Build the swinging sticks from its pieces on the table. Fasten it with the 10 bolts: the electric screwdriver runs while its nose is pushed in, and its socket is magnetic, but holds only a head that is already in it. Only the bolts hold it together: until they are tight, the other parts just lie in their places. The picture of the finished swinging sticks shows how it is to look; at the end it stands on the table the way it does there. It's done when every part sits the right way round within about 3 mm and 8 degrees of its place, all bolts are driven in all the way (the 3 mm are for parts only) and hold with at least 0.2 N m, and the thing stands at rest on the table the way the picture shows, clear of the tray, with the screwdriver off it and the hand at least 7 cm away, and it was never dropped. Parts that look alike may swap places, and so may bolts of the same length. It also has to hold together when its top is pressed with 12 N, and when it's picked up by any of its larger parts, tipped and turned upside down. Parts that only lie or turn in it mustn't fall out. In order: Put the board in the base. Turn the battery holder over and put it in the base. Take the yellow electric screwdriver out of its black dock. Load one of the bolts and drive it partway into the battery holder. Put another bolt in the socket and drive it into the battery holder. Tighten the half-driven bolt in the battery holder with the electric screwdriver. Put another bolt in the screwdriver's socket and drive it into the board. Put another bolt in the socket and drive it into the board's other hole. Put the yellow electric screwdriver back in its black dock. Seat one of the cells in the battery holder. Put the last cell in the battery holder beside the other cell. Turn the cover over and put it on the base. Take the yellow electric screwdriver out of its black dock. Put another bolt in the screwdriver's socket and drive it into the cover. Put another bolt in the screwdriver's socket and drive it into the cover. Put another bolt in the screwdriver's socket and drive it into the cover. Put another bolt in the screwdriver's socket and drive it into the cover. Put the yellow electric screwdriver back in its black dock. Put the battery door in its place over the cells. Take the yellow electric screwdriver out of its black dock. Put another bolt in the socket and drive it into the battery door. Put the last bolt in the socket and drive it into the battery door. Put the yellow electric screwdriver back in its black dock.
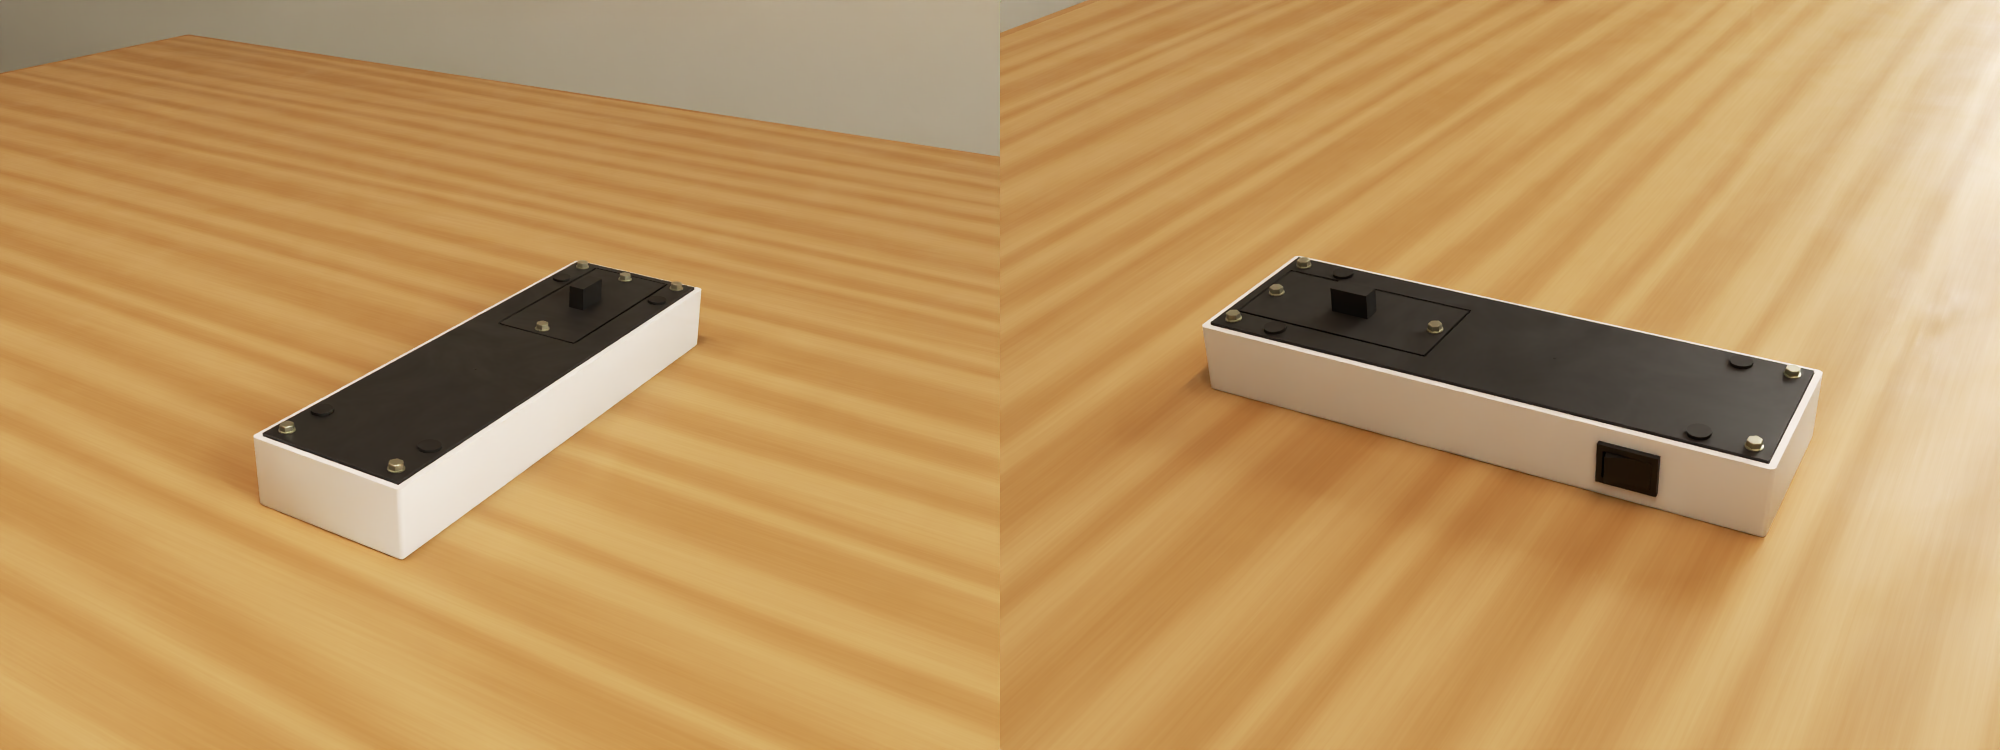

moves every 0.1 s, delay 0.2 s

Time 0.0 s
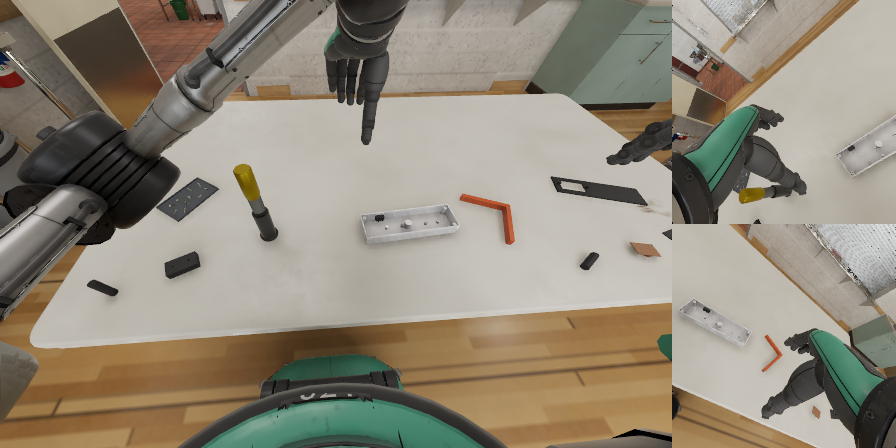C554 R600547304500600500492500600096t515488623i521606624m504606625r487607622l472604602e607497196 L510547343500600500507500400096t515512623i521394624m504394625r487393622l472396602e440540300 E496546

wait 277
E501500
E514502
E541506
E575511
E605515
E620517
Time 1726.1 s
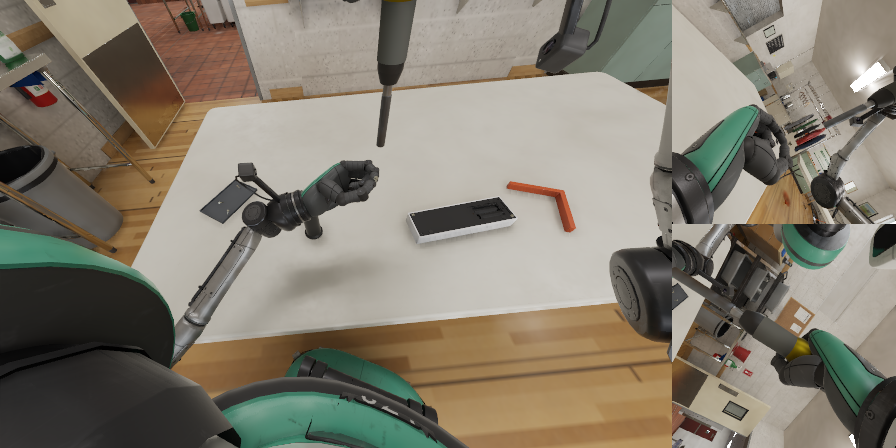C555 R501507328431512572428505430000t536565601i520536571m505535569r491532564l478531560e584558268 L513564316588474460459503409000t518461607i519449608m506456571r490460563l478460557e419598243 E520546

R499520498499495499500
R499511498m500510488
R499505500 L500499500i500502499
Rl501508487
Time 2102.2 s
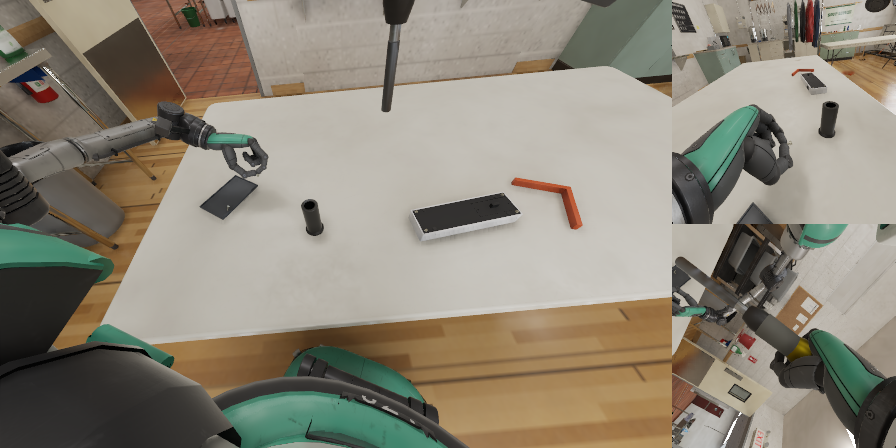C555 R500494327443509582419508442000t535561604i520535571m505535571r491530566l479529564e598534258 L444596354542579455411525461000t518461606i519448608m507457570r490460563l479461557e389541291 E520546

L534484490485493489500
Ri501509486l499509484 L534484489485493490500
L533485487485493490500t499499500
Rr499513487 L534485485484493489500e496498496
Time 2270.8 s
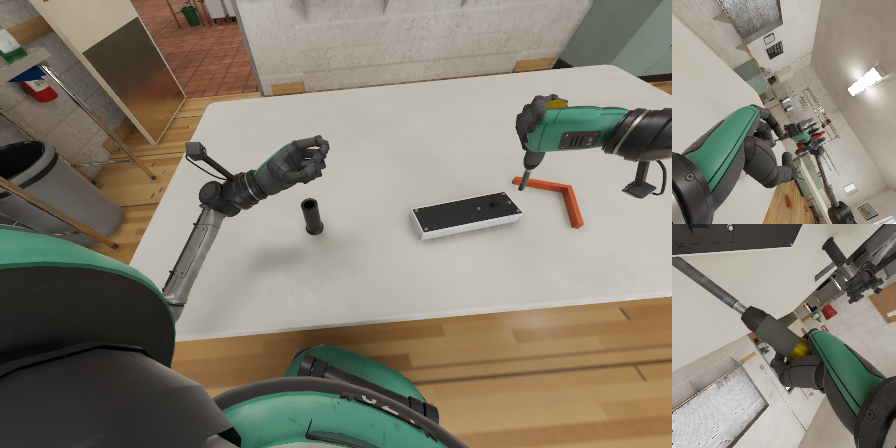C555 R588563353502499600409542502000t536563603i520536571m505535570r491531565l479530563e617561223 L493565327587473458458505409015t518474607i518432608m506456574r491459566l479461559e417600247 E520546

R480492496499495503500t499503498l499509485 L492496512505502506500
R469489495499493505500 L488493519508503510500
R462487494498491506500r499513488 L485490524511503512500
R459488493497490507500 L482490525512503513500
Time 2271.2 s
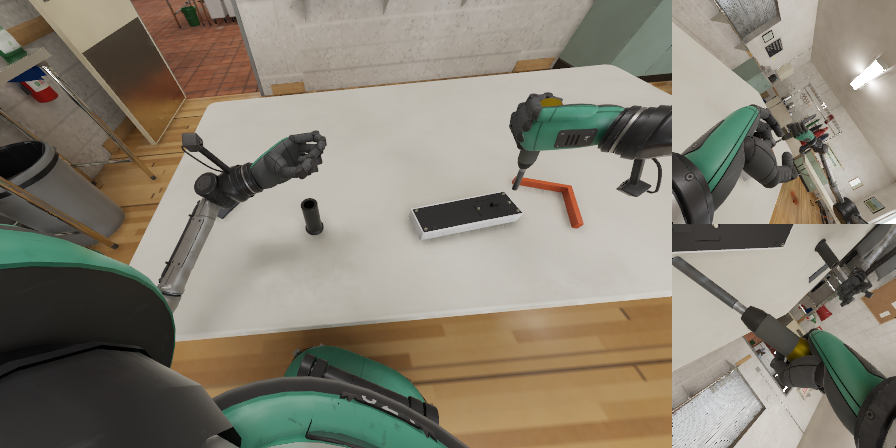C555 R583562352497500600408540498000t536563603i520536571m505535570r491531565l478530563e617562223 L491564331587480455456507410015t518474607i518432608m506456574r491459566l479461559e415599250 E520546

R459487493497490507500t498503498 L482490523512504514500
R459487493497490506500t498504498 L482490521512504514500
R459486493497490506500 L483490520512503514500
R459488492497490506500t497505498 L483490519512503513500
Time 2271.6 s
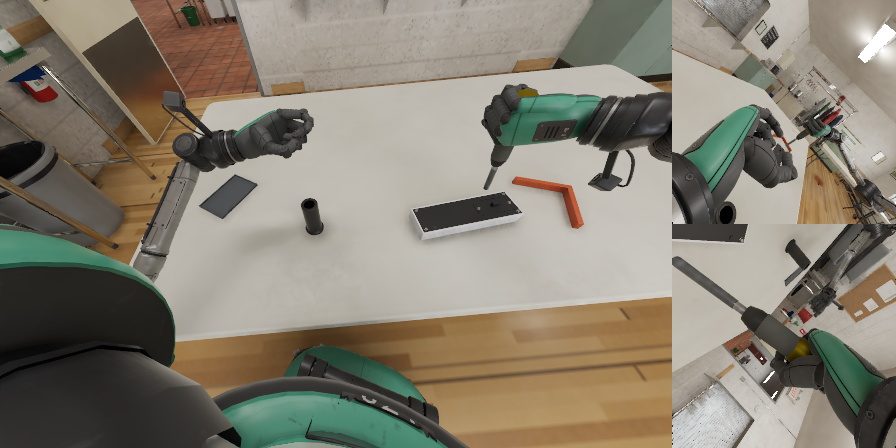C555 R561554347484502599406531484000t536563603i520536571m505535570r491531565l478530563e612560224 L479559337587505450450513414015t518474607i518432608m506456574r491459566l479461559e405591262 E520546

R459488492497490506500t498503498 L483490516512503513500
R459487492496490506500t499502499l500509485 L483490514512504514500
R459487493496490506500 L482490512511504514500
R460487493496491506500i501508485 L482490511511503514500
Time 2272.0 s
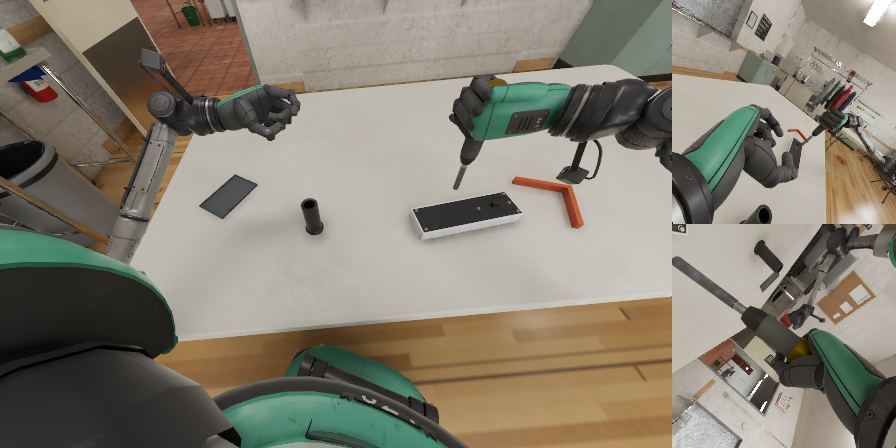C555 R546551344472503596407523472000t535563603i520536571m505535570r491531565l478530563e609562230 L473557344582525449444517419015t518474607i518432608m506456574r491459566l479461559e400582273 E520546

R460487493496491506500 L482491510512503513500
R460487493495490505500 L481490508512504513500
R464489493496491504500t498503498 L481490506512504514500
R473491495497493503500t498504498 L481490504512503514500
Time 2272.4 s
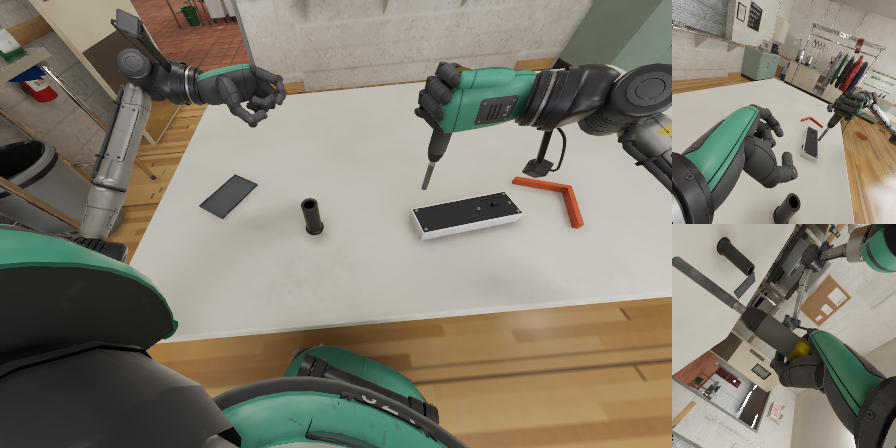C555 R527545341458505590410512457000t536563603i520536571m505535570r491531565l478530563e605563237 L465554349571551452436518425015t518474607i518432608m506456574r491459566l479461559e397573281 E520546

R484494497498496502500 L481490502512503514500
Rt498505498 L481490501512504514500
R499499499t498505497 L481490499512504514500
L481490498512504513500
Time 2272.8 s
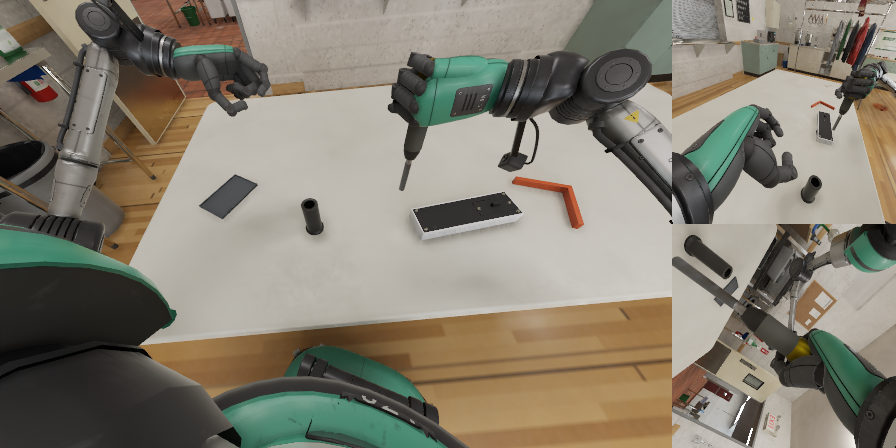C555 R517542339450507586414507450000t535563603i520536571m505535570r491531565l478530563e601563243 L456551351557571459429517432015t518474607i518432608m506456574r491459566l479461559e393564285 E520546

R500499499t498506497 L481491496512504513500
Rt498506497r498512488 L481492494511504514500
L481492492511504514500
Rt497506496 L480492491512504514500e487484490
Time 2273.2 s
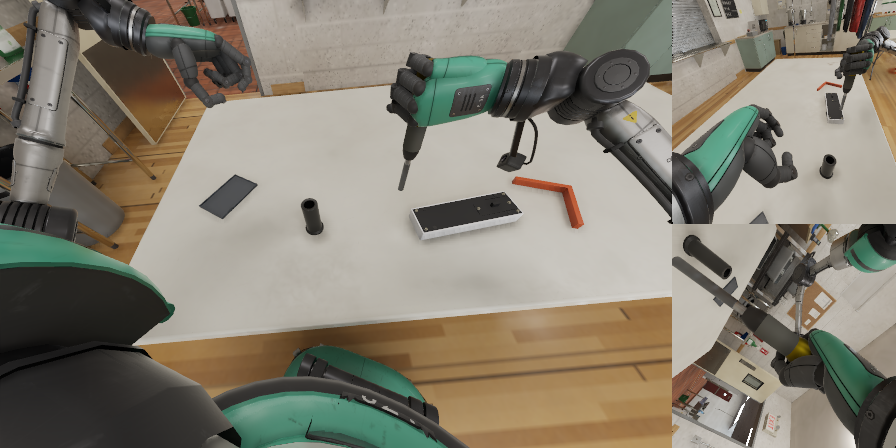C555 R517542339450506586414507450000t535564603i520536571m505535570r491531565l478530563e601563243 L448548351540586469422514439015t518474607i518432608m506456574r491459566l479461559e390557286 E520546

Rt497507496 L480492490512503513500
L479492488512503513500
Rt498507495 L479493486511504513500
L479493485511504514500
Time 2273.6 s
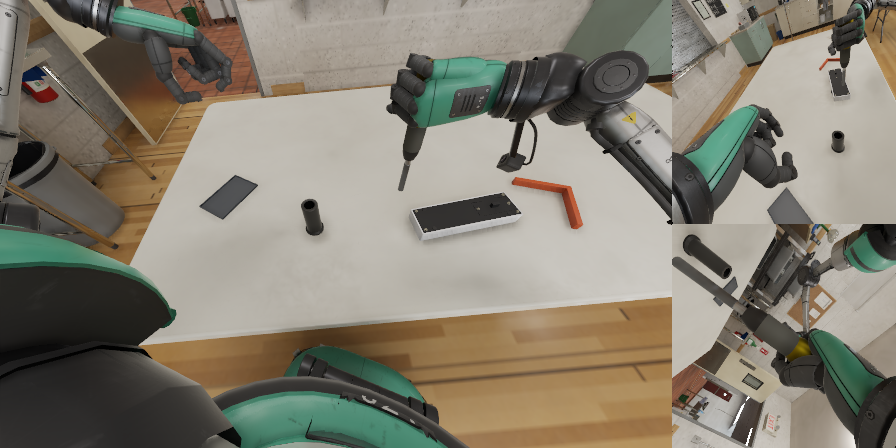C555 R517542339450506586414507450000t535564603i519536571m505535570r491531565l478530563e601563243 L439546348522596483418509444015t518474607i518432608m506456574r491459566l479461559e385551282 E520546

L482494485510503513500
Ri502508484 L486495488508503510500
Rt498507496 L491497492504502506500
hold
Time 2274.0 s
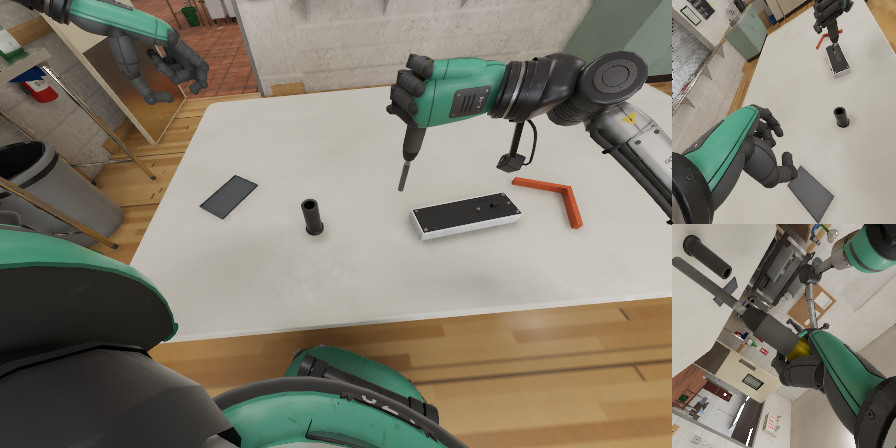C555 R517543340450506586414507449000t535565602i519536571m505535570r491531565l478530563e601563243 L431544343506600496415503448015t518474607i518432608m506456574r491459566l479461559e382552278 E520546

hold
Rt497508495 L500499500500500500500
hold
Rt498505497
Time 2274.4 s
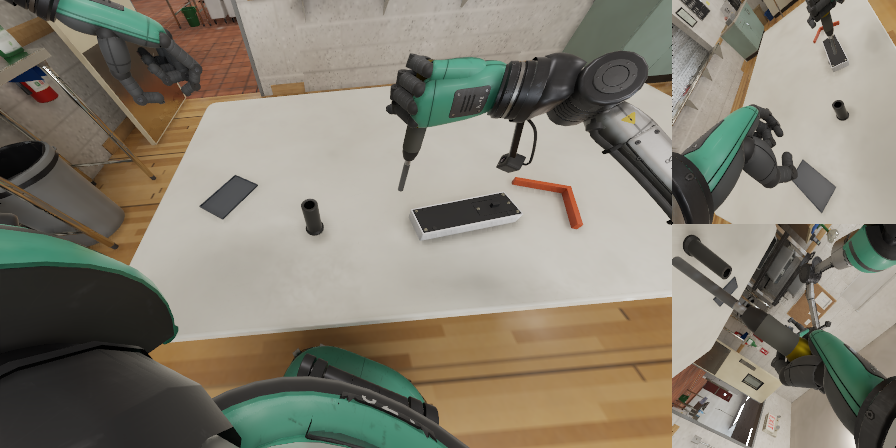C555 R517543340450506586414507450000t535565602i520536571m505535570r491531565l478530563e601563243 L429543342500600500414500450015t518474607i518432608m506456574r491459566l479461559e382552278 E520546

Rt499502499
Rt500501499 B500500508
Rt499502499 B500500522
B500500539
Rt498504498 B500500553
B500500565
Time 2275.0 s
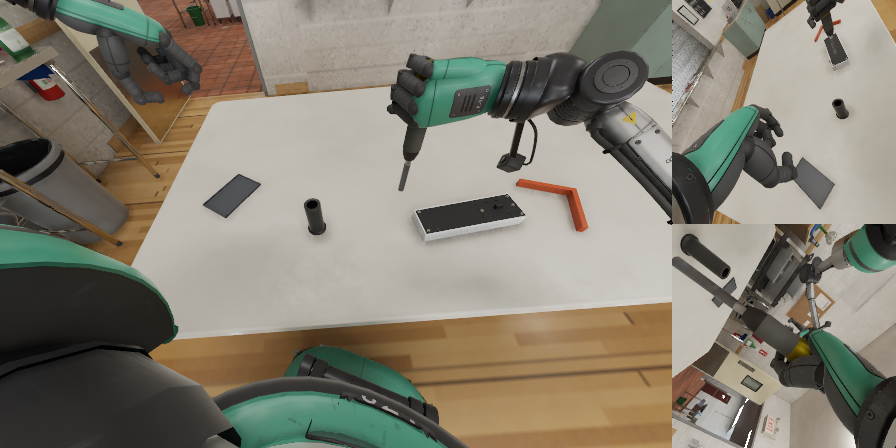C555 R517543339450506586414507450000t536563603i520536571m505535570r491531565l478530563e600563245 L429543342500600500414500450015t518474607i518432608m506456574r491459566l479461559e381552276 E520546

Rt498505497 B500500572
R500499499499500500500 B500500575
Rt498505497r499513489 B500500572
Rt497506497 B500500565
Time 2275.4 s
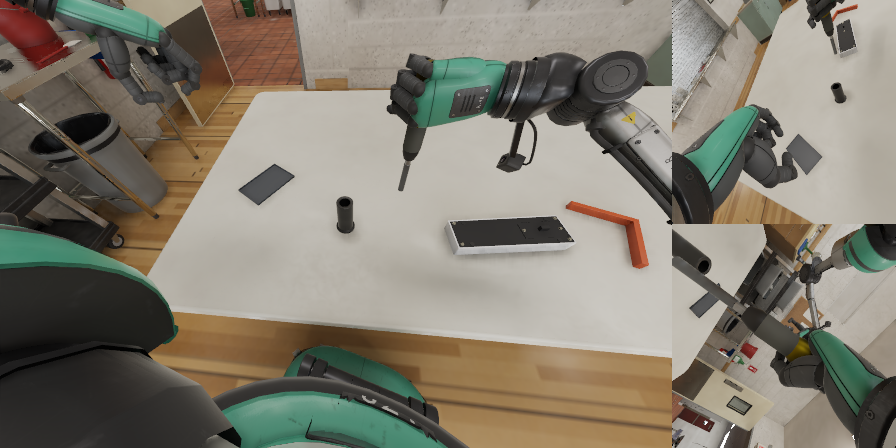C555 R517542342448506585415507447000t535563603i520536571m505535570r491531565l478530563e604562249 L429542342500600500415500447015t518474607i518432608m506456574r491459566l479461559e384551277 E520546

Ri501508484 B500500554
Rt499503499 B500499539
Rt499502499 B500499522
hold
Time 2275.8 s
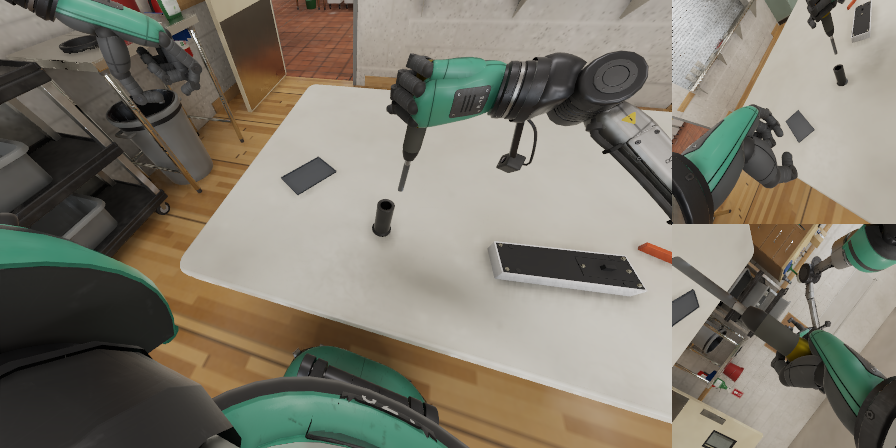C555 R520542342449507586414506449000t535564603i520536571m505535570r491531565l478530563e604562248 L432542344500600500414500449015t518474607i518432608m506456574r491459566l479461559e385551277 E520546

Rt499503498m500510485
hold
R499499500t498504497
Rt498505497
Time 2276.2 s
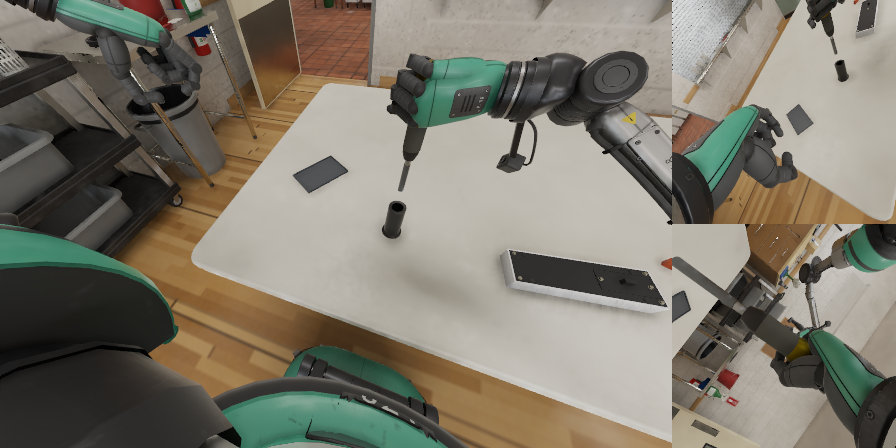C555 R522541345449507586415506448000t535563603i520536571m505535570r491531565l478530563e608561250 L434541346500600500414500449015t518474607i518432608m506456574r491459566l479461559e388550281 E520546

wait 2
Rt498505497
Rt498506497
Rr498512488
hold
Rt497506497
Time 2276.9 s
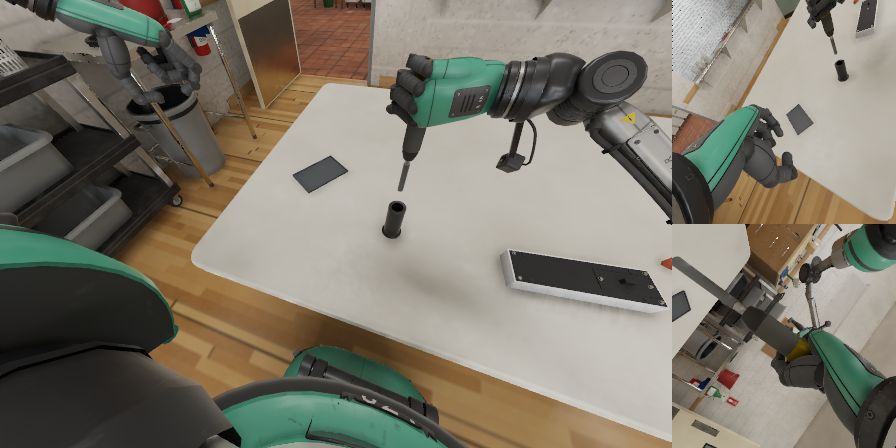C555 R522541345449507586415506448000t535564602i520536571m506535570r491531565l478530563e607561250 L434541346500600500414500449015t518474607i518432608m506456574r491459566l479461559e388550281 E520546

R500502499t497506496
R500506499t497507496
R501511498
R501513498
R501513499t498507495
R500511499
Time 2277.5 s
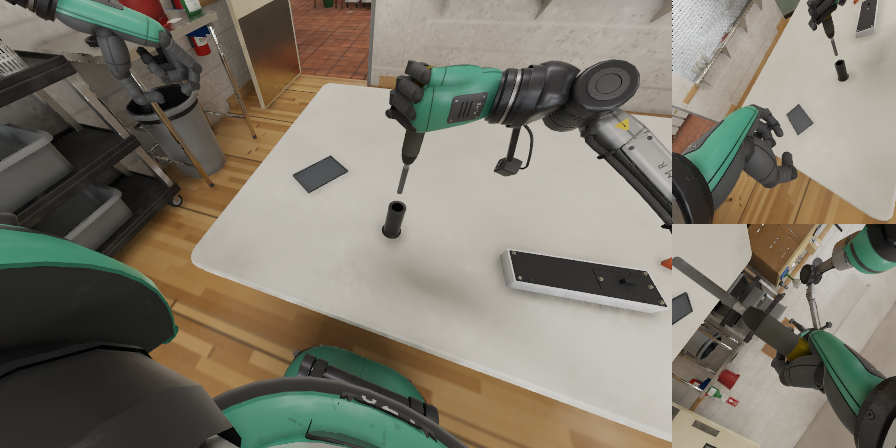C555 R522542345449507586415506448000t535564603i519536571m506535570r491531565l478530563e607562249 L434541346500600500414500449015t518474607i518432608m506456574r491459566l479461559e388550281 E520546

R500507499i502508484
Rt498507495
R500499500
Rt497508496
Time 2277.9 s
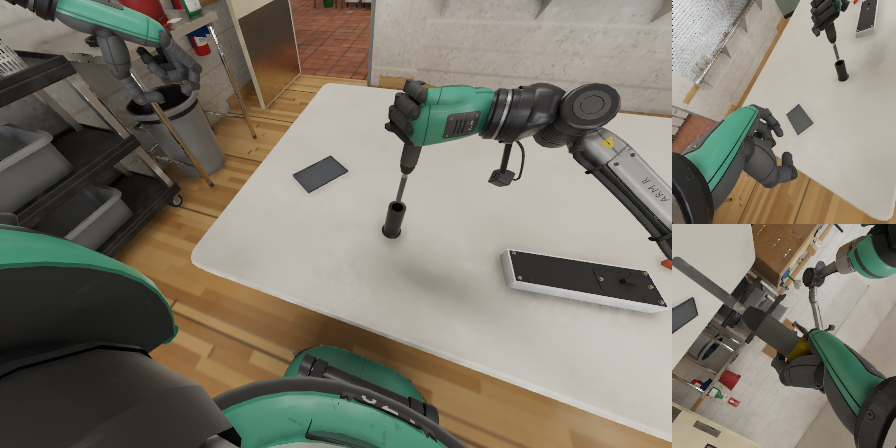C555 R522548344449507586415506448000t535565602i520536571m506535570r491531565l478530563e607565247 L434541346500600500414500449015t518474607i518432608m506456574r491459566l479461559e388550281 E520546

hold
Rt498507496
Rt499503498
Rt499501499
Rt499502499
hold
Rt498504498
Rt498504497
Rt498505497
Rt498505497
Rt498505497r499513489
Rt498506497
Rt498504498
Rt499502499
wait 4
Rt498504498
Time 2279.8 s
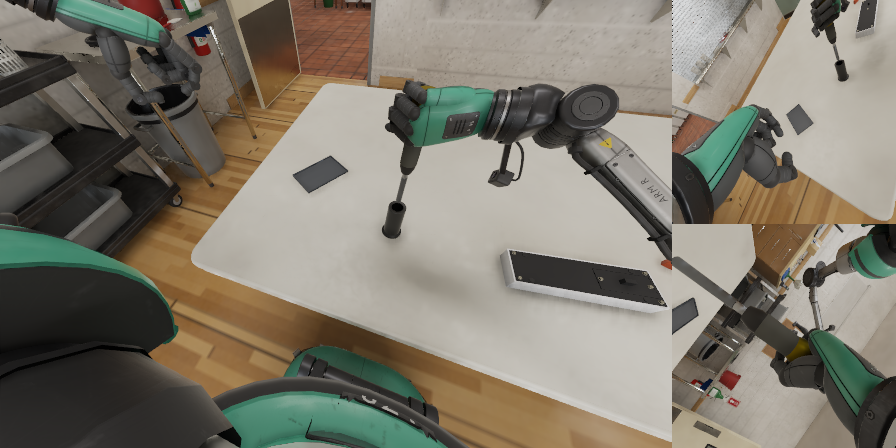C555 R522548344449507586415506448000t535563603i520536571m506535570r491531565l478530563e607565247 L434541346500600500414500449015t518474607i518432608m506456574r491459566l479461559e388550281 E520546

hold
Rt498505498
Rt499503499i501508483
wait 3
Rt498504497r498512488
hold
Rm499510485
Rt498505497
hold
hold
Rt497505497
Rt497506497
hold
Ri502508484
Rt498506496
Rt498507496l500509484
Rt499503498m500510485
Rt499502499
Rt499502499
Rt499502499
hold
Rl500509485
hold
Rr499513489
hold
R500501500
R500503500
R500507500
R500510500498500500500
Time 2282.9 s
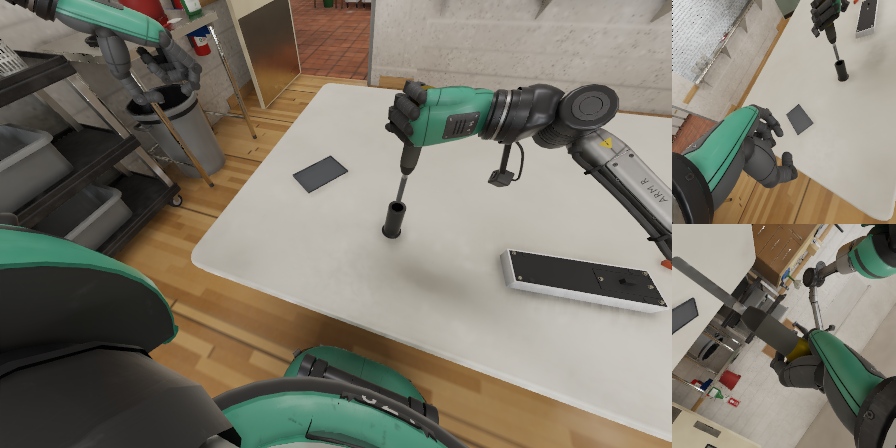C555 R522548344449507586415506448000t536563603i520536571m505535570r491531565l479530562e607565247 L434541346500600500414500449015t518474607i518432608m506456574r491459566l479461559e388550281 E520546

R500513500
R500515500
R501518500i501508484r498513489
R501520500
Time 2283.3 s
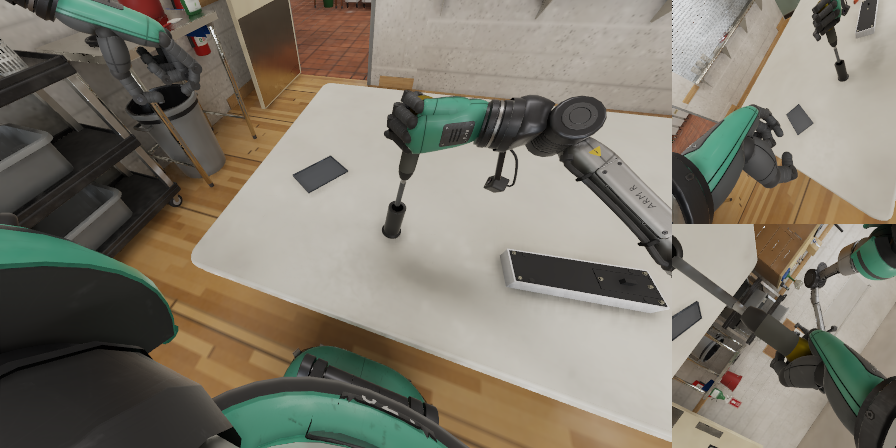C555 R522552345449507586415506448000t536563603i520536571m505535570r491531565l479530562e606566247 L434541346500600500414500449015t518474607i518432608m506456574r491459566l479461559e388550281 E520546

R500523500
R500524500t499503498
R500523499t498504498
R500520499
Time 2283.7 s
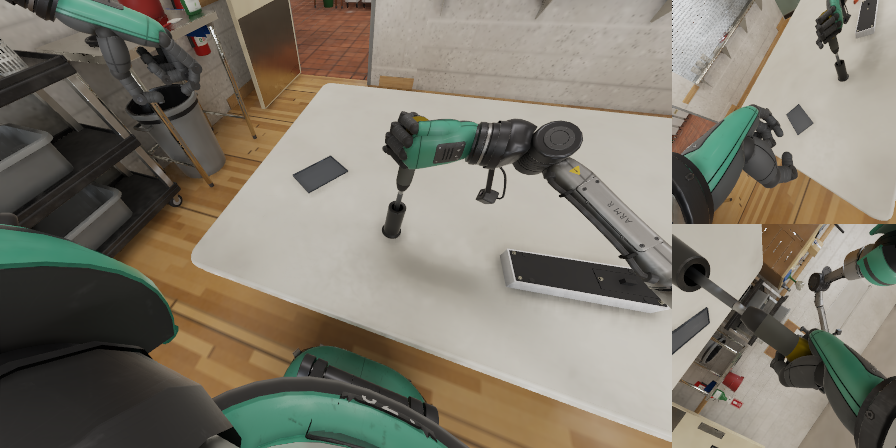C555 R523559345449507586415505448000t536563603i520536571m505535570r491531565l479530562e605570245 L434541346500600500414500449015t518474607i518432608m506456574r491459566l479461559e388550281 E520546

R500514499t498505498
R500509500499500499500l499509485
Rt498505497
R500501500t498506497
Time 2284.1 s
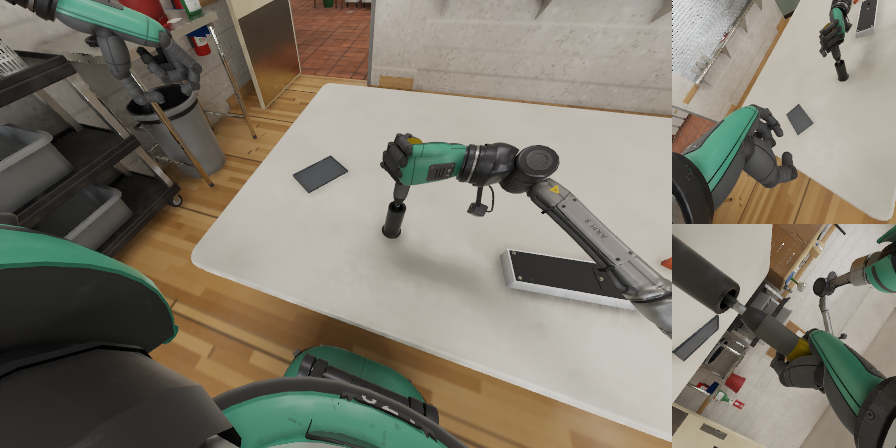C555 R523569345449507586415506448000t535563603i520536571m505535570r491531565l479530562e603574243 L434541346500600500414500449015t518474607i518432608m506456574r491459566l479461559e388550281 E520546

hold
Rt497506496
hold
Rt497507496
Rt498507496
Rl500509485
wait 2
R500502499500500500500t497507495r498512488
R500504498i502508484
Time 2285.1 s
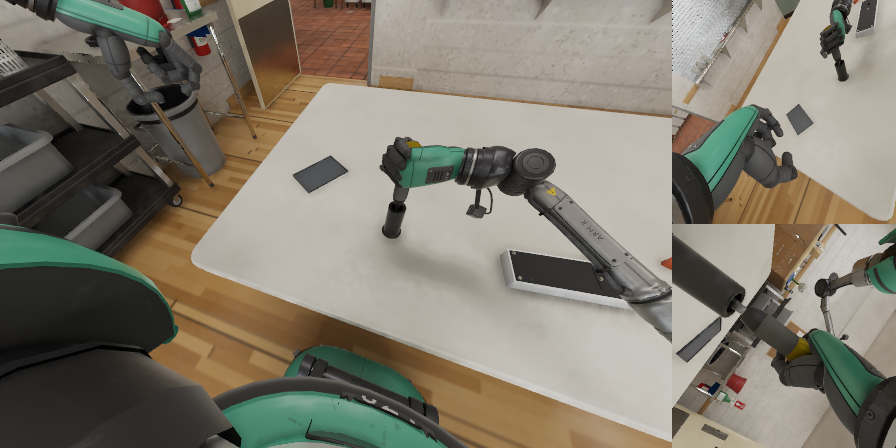C555 R523570345449508586415506448000t535564603i519536571m505535570r491531565l478530562e603574243 L434541346500600500414500449015t518474607i518432608m506456574r491459566l479461559e388550281 E520546

R500505498t497508495
R500505499
R500505500t498506496
R500504500t499502499
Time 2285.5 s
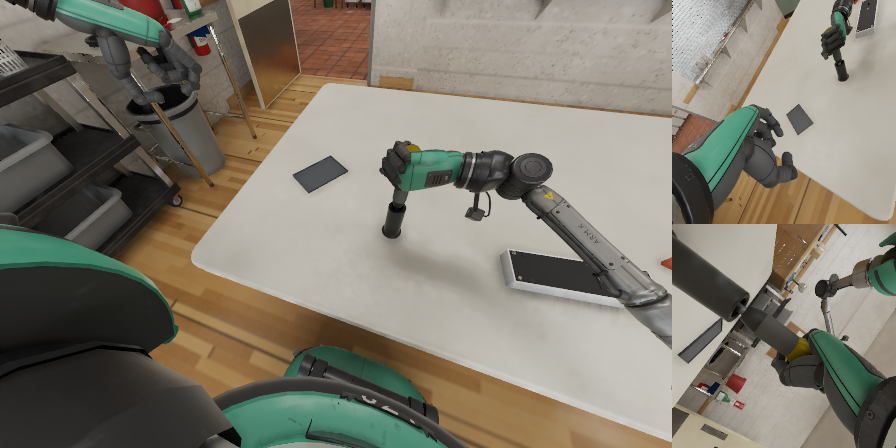C555 R523572345449507586415506448000t534565602i520536571m505535570r491531565l478530562e603575242 L434541346500600500414500449015t518474607i518432608m506456574r491459566l479461559e388550281 E520546

R500503500t500501499r499513489
R500503499
R500503499t499503499m500510485l500509486
R500503499t498504498
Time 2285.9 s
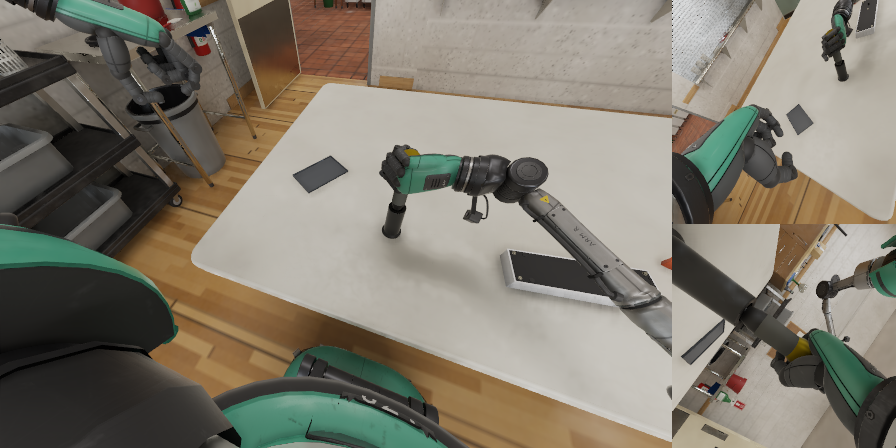C555 R523574345449507586415506448000t536563603i520536571m505535570r491531565l478530562e602575242 L434541346500600500414500449015t518474607i518432608m506456574r491459566l479461559e388550281 E520546

R500503500
R500502500t498505498
R500502499
R500502499t498504498
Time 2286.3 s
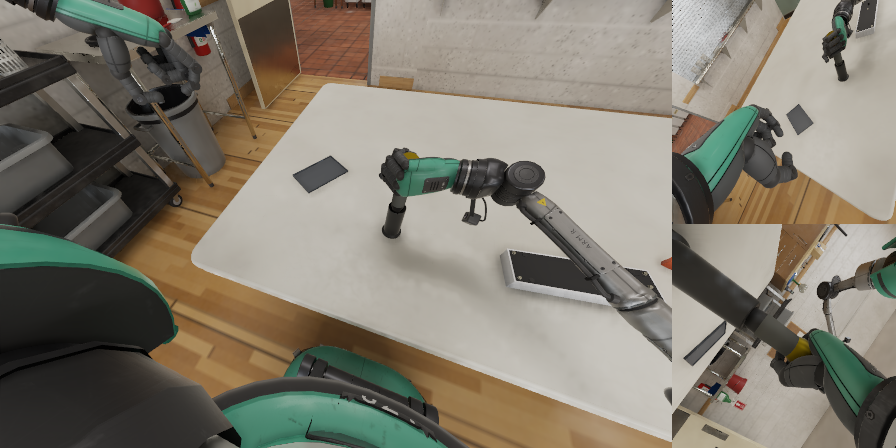C555 R523575345449507586415506448000t536563603i520536571m506535570r491531565l478530562e602576241 L434541346500600500414500449015t518474607i518432608m506456574r491459566l479461559e388550281 E520546

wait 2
R500499500t498505497
hold
Rt497505497
Rt497506496
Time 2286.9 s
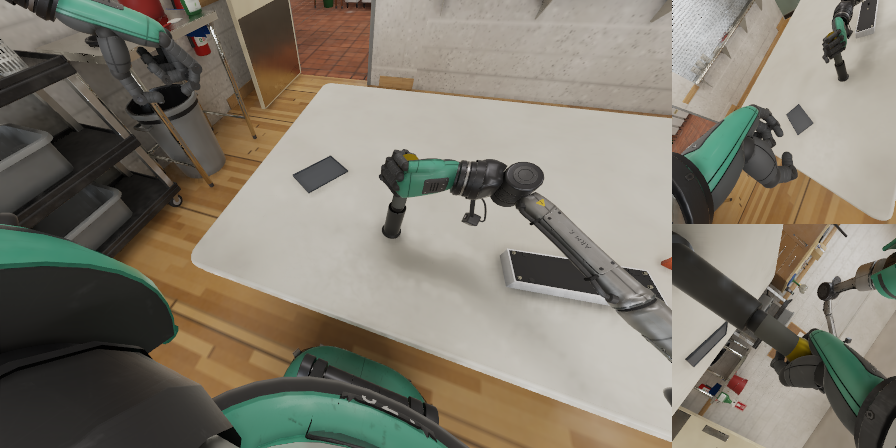C555 R523576345449508585415506448000t535564602i520536571m506535570r491531565l478530562e602576241 L434541346500600500414500449015t518474607i518432608m506456574r491459566l479461559e388550281 E520546

hold
Rt499503498
Rt499502499
R500500499500500500500i500504494m500505494r499506494l500505494
Rt499497504i500500504m500504497r499506495
Rt497481516i501505530m500504513r499503506l500503498
Rt489452523i503531551m499527543r498513535l500502515
Rt486442517i504565547m499557551r496546554l497525540
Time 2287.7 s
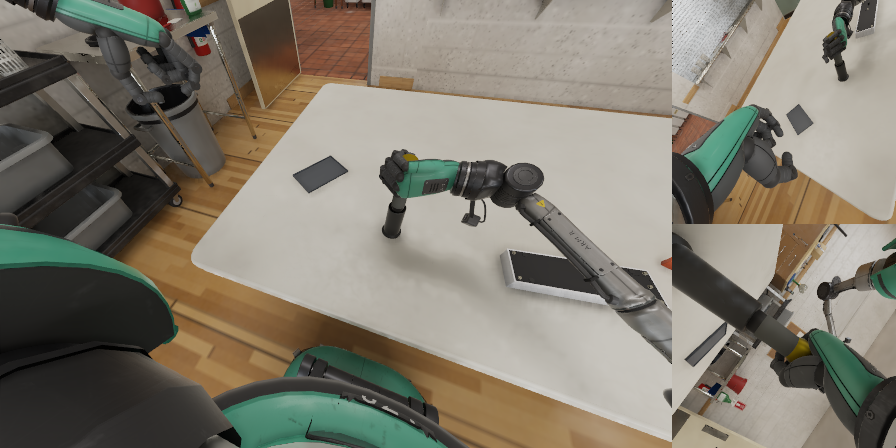C555 R523576344449508586415506448000t535560606i519536574m506536573r491531567l477531565e602576241 L434541346500600500414500449015t518474607i518432608m506456574r491459566l479461559e388550281 E520546

Rt484449505i501560524m499564537r493572545l493560539
R500500501t490470497i499535501m499539511r497560520l494569519
Rt493484496i498514496m500517500r502527501l497544499
Rm500509499r503511498l501519493
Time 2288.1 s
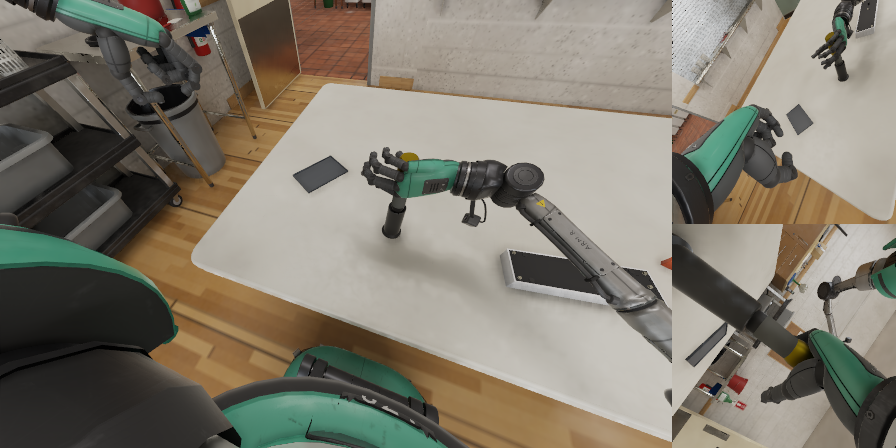C555 R523576344449508586415506448082t520499626i522596627m504594626r485587624l472571610e602576241 L434541346500600500414500449015t518474607i518432608m506456574r491459566l479461559e388550281 E520546

Rm500507500
Rl501504498
hold
hold
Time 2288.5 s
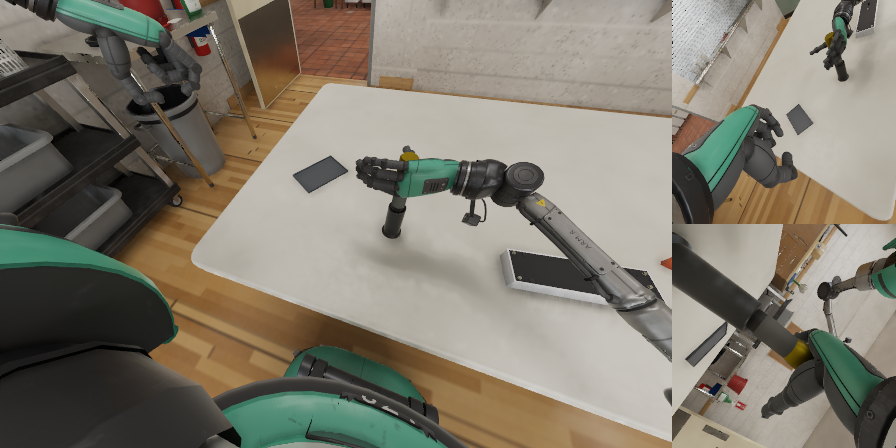C555 R523576345449508586415506448096t515488623i521606624m504606625r488607622l472603603e602576241 L434541346500600500414500449015t518474607i518432608m506456574r491459566l479461559e388550281 E520546

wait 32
R500500499
R503499495
R506498489
R512497480
R517497472
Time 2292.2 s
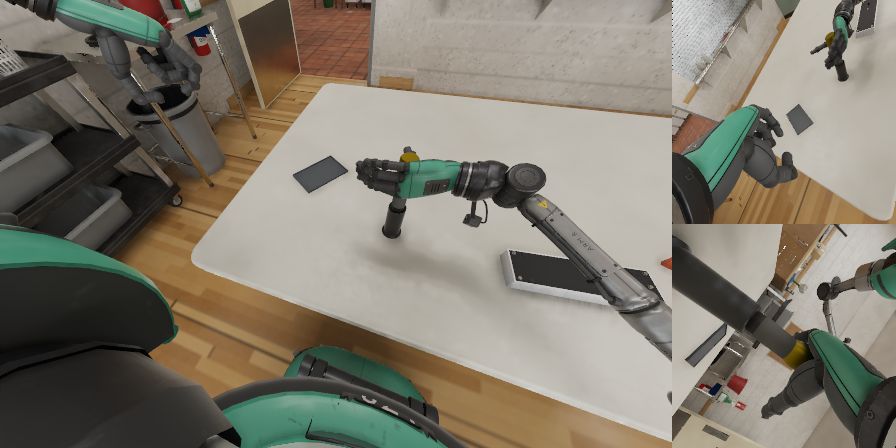C555 R523576343449508586415506448096t515488623i521606624m504606625r488607622l472604602e602576241 L434541346500600500414500449015t518474607i518432608m506456574r491459566l479461559e388550281 E520546

R522497465
R524496461
R523496459501500500500
R522496461502499500500
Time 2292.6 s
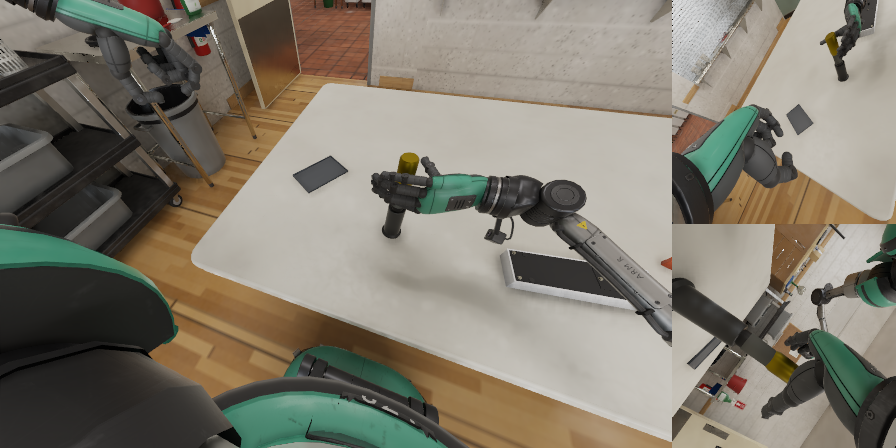C555 R531575332449508586414506449096t515488623i521606624m504606625r488607622l472604602e608575230 L434541346500600500414500449015t518474607i518432608m506456574r491459566l479461559e388550281 E520546

R520496467504499498500
R519495476507499495500
R516494486510498492500
R514493494513498490500
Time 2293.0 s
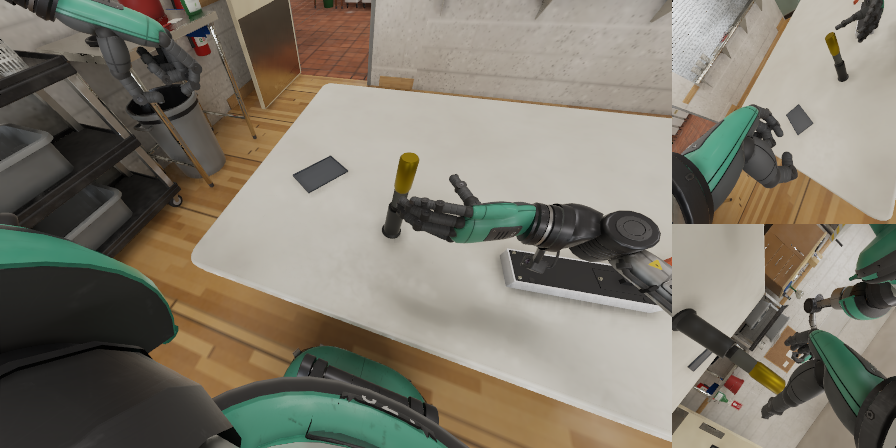C555 R539574318449506586415508448096t515488623i521606624m504606625r488607622l472604602e615570214 L434541346500600500414500449015t518474607i518432608m506456574r491459566l479461559e388550282 E520546

R512493499515498489500
R512493501516498489500
R512493501516497489500
R512493500515497488500
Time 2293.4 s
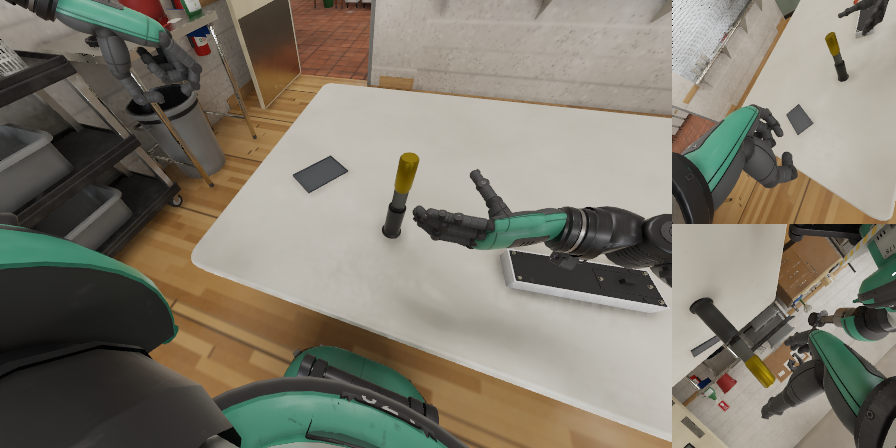C555 R545570315447497585419531450096t515488623i521606624m504606625r488607622l472604602e618565208 L434541346500600500414500449015t518474607i518432608m506456574r491459566l479461559e388550281 E520546

R512493500515497487500
R512493499516497487500
R512494499516497488500
R512494499515497488500
